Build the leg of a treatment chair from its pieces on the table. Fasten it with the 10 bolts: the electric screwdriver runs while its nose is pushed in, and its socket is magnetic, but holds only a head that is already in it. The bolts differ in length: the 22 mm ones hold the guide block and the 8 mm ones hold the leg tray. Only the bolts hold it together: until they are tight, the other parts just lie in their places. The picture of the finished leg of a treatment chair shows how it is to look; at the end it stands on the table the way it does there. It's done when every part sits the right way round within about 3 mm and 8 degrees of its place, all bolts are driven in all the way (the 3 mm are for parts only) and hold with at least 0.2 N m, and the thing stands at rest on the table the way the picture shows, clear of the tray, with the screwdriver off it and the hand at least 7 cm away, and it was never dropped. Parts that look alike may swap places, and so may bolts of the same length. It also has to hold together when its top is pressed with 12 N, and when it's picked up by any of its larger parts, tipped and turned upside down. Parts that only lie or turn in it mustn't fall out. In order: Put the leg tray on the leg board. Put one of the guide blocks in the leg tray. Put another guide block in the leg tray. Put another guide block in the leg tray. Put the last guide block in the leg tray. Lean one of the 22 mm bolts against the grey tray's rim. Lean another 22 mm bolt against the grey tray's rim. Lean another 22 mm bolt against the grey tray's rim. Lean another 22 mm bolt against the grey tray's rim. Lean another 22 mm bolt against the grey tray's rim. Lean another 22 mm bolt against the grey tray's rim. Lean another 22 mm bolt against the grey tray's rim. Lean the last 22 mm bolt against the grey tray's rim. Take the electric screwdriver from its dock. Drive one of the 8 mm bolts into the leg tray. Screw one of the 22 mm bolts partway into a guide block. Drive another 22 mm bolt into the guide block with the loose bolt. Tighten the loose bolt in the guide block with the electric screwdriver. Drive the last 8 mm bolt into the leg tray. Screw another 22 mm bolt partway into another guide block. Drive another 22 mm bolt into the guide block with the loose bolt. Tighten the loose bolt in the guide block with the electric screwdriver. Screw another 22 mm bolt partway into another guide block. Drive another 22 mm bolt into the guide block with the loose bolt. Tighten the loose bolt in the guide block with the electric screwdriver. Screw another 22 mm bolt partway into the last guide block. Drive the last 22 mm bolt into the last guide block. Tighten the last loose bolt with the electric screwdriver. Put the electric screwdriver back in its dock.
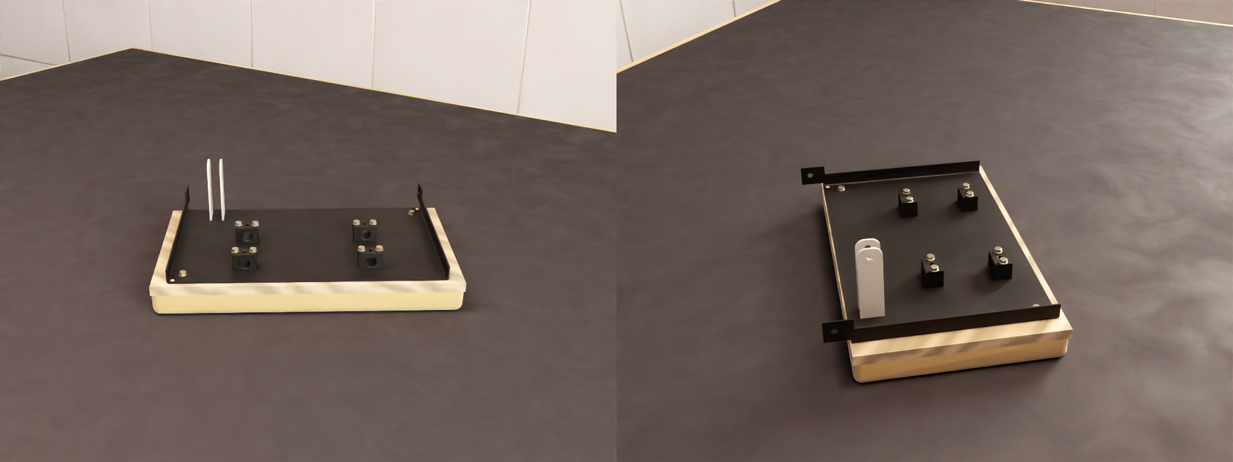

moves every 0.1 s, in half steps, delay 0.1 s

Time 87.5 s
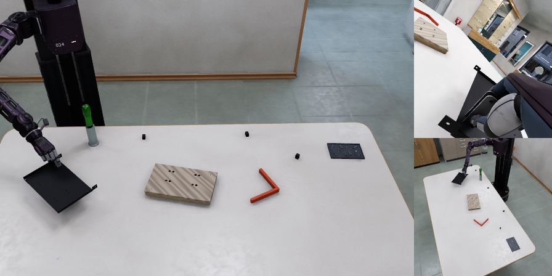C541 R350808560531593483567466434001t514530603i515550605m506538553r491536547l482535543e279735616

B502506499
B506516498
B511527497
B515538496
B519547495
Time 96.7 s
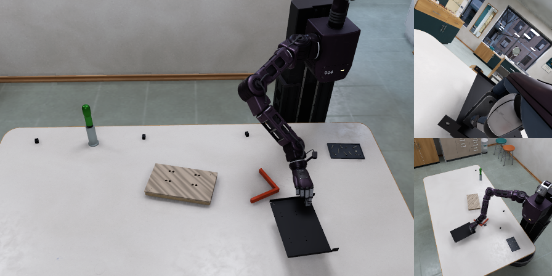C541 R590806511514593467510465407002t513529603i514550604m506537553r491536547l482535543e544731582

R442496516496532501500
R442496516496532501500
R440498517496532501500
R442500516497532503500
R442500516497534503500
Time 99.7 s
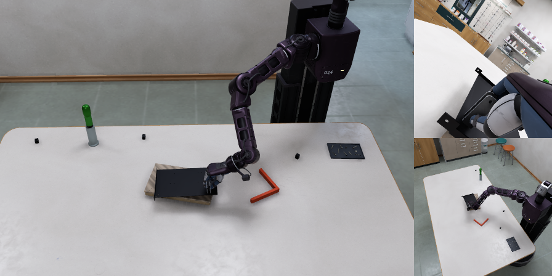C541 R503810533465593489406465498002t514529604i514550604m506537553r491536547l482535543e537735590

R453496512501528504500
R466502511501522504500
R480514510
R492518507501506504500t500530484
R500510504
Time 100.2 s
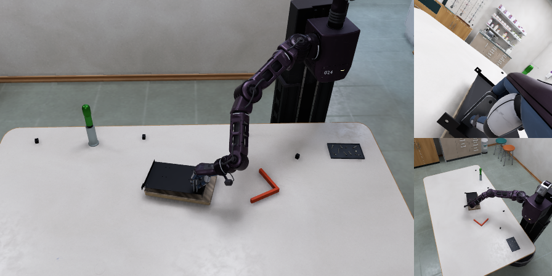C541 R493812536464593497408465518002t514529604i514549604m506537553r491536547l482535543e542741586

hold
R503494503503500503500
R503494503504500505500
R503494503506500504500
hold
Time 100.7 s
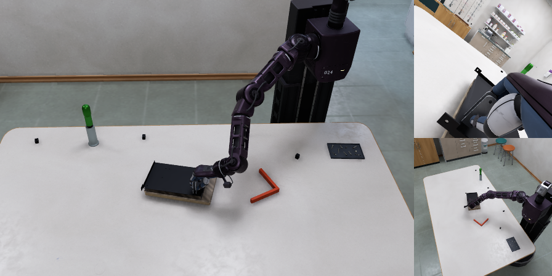C541 R493814536463593498409464519002t514529604i514549604m506537553r491536547l482535543e544743585

hold
hold
hold
hold
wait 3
R501494504503500503500
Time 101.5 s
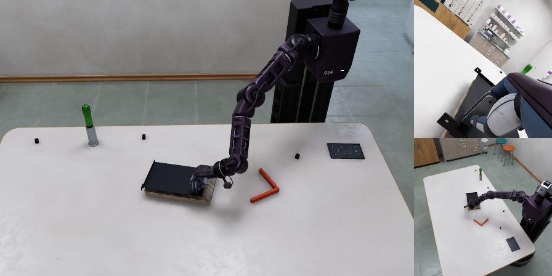C541 R493814536463593499409464518002t514529604i514549604m506537553r491536547l482535543e545743585

hold
hold
hold
hold
hold
hold
hold
R503494503
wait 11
R504498505
R504500505
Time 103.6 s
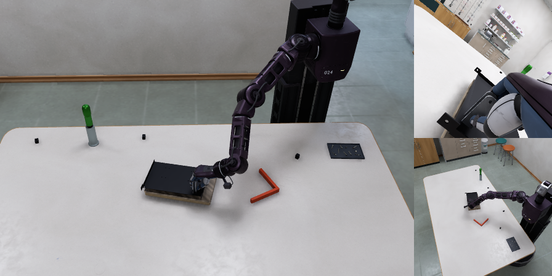C541 R492814536463593499409463518002t514529604i514549604m506537553r491536547l482535543e545744585

R504502505504498505500
R504502505
R504502505
R504502505504500505500
R504502505t499530485
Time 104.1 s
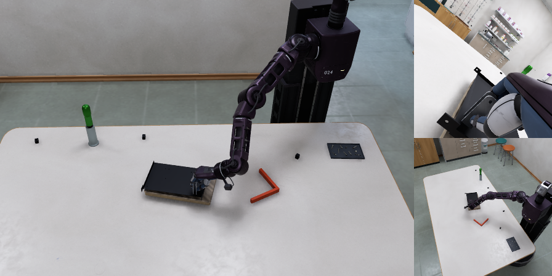C541 R493816536462592500409462517002t514529604i514549604m506537553r491536547l482535543e546745584

R504502505
R504502505
R504502505504500505500
R504500505t500530484
R503498503
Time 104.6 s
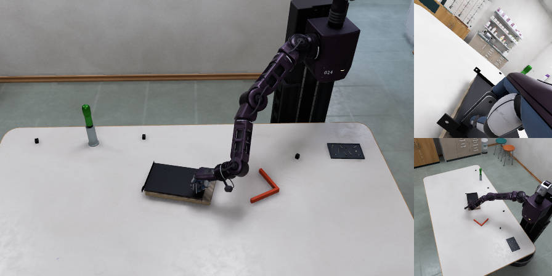C541 R493818537460592501410461516002t514529604i514549604m506537553r491536547l482535543e547747584

R501498504
R503500503
R503500501
hold
hold
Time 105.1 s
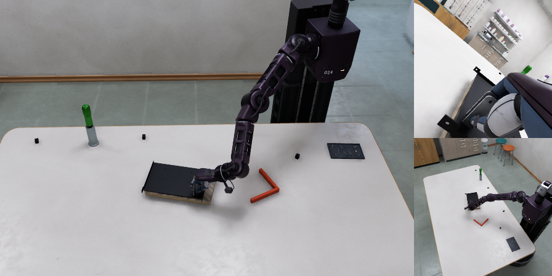C541 R493819537460592502410460516002t513529603i514549604m506537553r491536547l482535543e549749583

R503496503
R504496505
R503496507
R500496506
R498496505
R499496503
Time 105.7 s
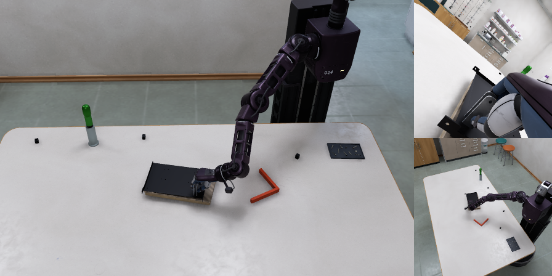C541 R493819537460592502410460516002t513529603i514549604m506537553r491536547l482535543e549749583

R501496502
R503496501
hold
hold
R504496505t502530485
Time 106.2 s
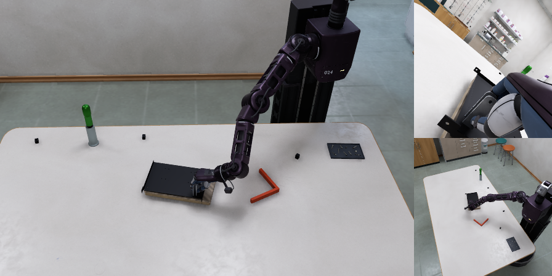C541 R493819537460592502410460516002t513529603i514549604m506537553r491536547l482535543e549749583

R504496505501498502500
R504498505501496502500
R501500504501498502500
R501500504501502502500
R499500503501504502500
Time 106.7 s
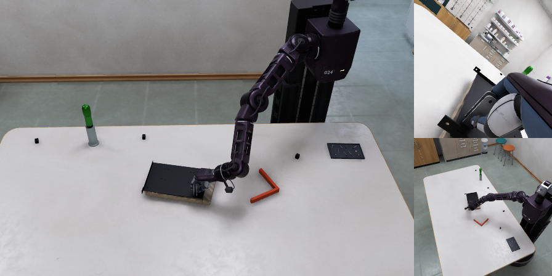C541 R493819537460592501409460515002t513529603i514549604m506537553r491536547l482535543e548748584

R499500503501504502500t502530484
hold
R503500503501498502500
Rt502530485
hold
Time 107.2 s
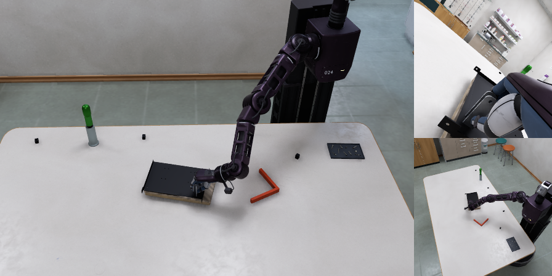C541 R493819537460592502410460516001t513529603i514549604m506537553r491536547l482535543e550750583

hold
hold
Rt503530485
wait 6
R501498504
R503496501
R504496499
R506496498
hold
R506496498t504530484
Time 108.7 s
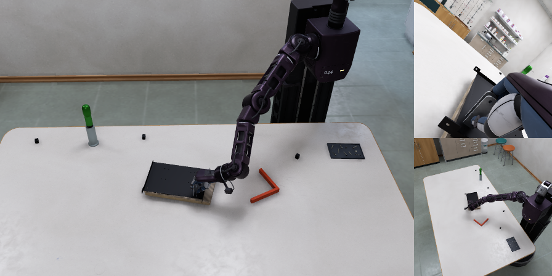C541 R493819536460592502410460516002t512529603i514549604m506537553r491536547l482535543e550750583

R502498499
R503498501
hold
R501496504
R501496504
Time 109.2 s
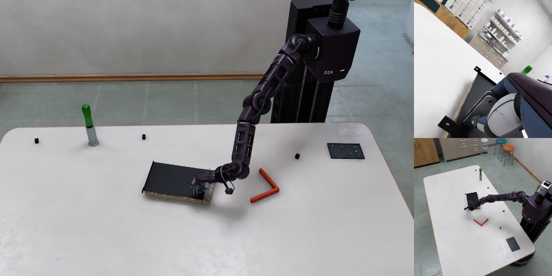C541 R493819536460592502410460516001t513529603i514550604m506537553r491536547l482535543e551750583

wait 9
Ri506470481
hold
hold
hold
hold
hold
R503498501
R504498500
hold
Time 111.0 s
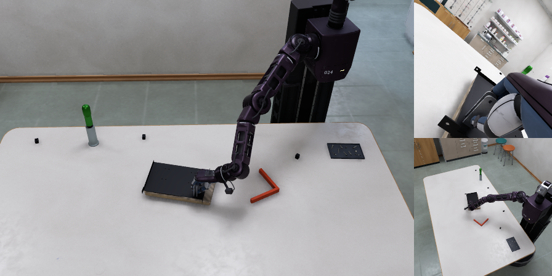C541 R493819536460592502410460516001t513529603i514550604m506537553r491536547l482535543e550750583

R501496502
hold
R501496504t504530484
hold
R504498505
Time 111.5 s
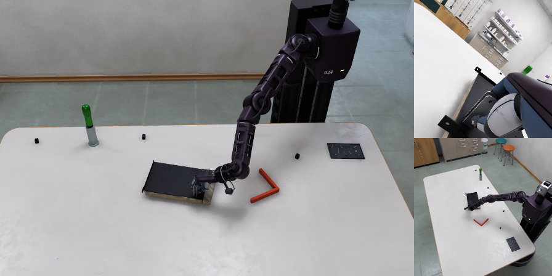C541 R493819536460592502410460516001t513529603i514550604m506537553r491536547l482535543e551750583

hold
hold
R501496504
hold
hold
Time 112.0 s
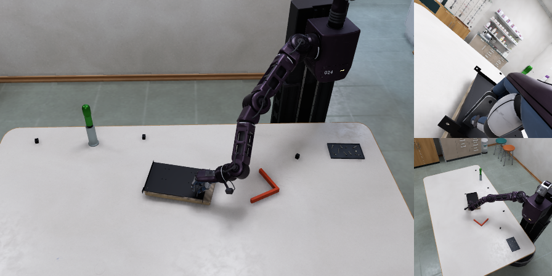C541 R493819536460592502410460516001t513529603i514550604m506537553r491536547l482535543e550750583

hold
hold
Rt504530484
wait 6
R501496502
R502496499
R502498499t504530485
R504498499
R503496501
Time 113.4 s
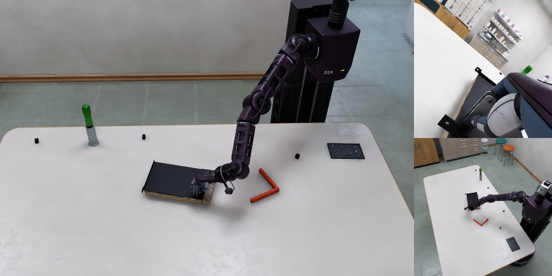C541 R493819536460592502410460516001t513529603i514550604m506537553r491536547l482535543e551750583

R501496502
hold
R503496503
hold
hold
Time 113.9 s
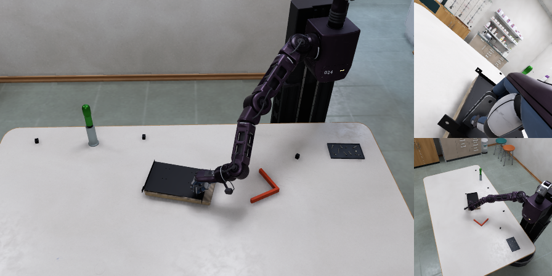C541 R493819536460592502410460516002t513529603i514549604m506537553r491536547l482535543e551750582

R503496503
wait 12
R501496504
hold
R500496504
Rt504530484
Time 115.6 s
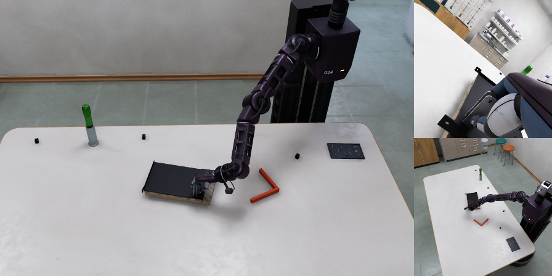C541 R493819536460592502410460516002t513529603i514549604m506537553r491536547l482535543e550750583

R500498506
R502498506
hold
R503498503
Rt504530485
